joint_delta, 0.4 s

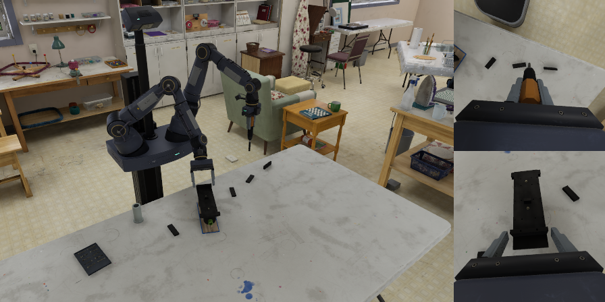R joints -69 74 -31 100 122 -30 131, 478 45 110, 64 -30 -71, -43 -90 -1, 87. L joints -16 13 -43 96 -10 65 -7, 402 400 302, -1 0 -100, -25 97 0, 28. Torso joints 548. Base. Camera 1646 -680 1081, -70 52 -50, 59 81 1

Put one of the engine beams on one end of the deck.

R488481509511507484495500 L499499500500499501501472 B500500500
